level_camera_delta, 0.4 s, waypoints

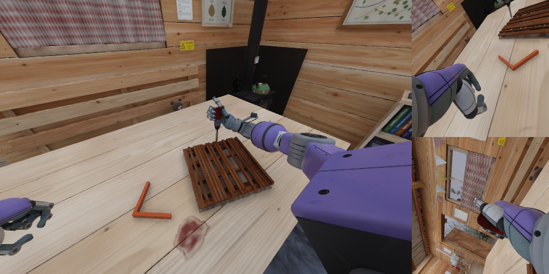R 7 285 537, -83 -35 -44, -44 -8 89, 0, tips 67 94 79, 21 46 84, 5 41 78, -11 38 71. L -392 372 115, -1 100 -1, -9 -1 -100, 4, tips 18 -33 106, 18 -61 108, 7 -44 74, -10 -40 66. Base. Head -38 38. Camera 515, 0 61 79, 100 0 0

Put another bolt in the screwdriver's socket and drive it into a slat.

R500504500500500500500t496502501i500498493m501502493r500502493 L500500500500500500501t500500500i500500500m500500500r500500500 B500500500
